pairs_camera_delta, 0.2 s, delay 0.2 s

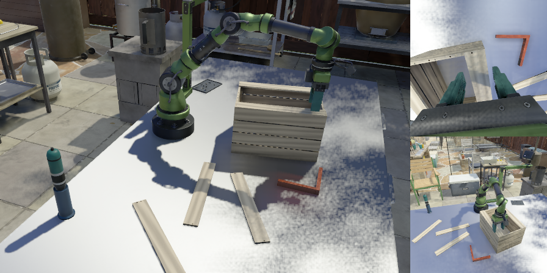R 367 -111 1225, -3 86 51, -15 50 -85, 56. Camera 745, 3 -86 -51

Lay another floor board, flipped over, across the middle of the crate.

position x=-15 y=+3 z=-32 rotation rx=+0.2 ry=-5.3 rz=-3.2 grip=+8
